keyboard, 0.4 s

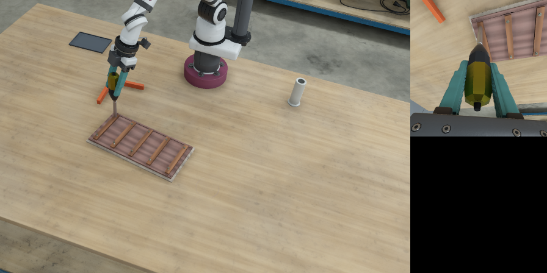R -212 855 933, -30 95 -12, 67 11 -74, 33. Camera 1781, 7 75 66, 100 -9 0

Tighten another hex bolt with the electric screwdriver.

> d18 f6 s21 i8 j8 x10
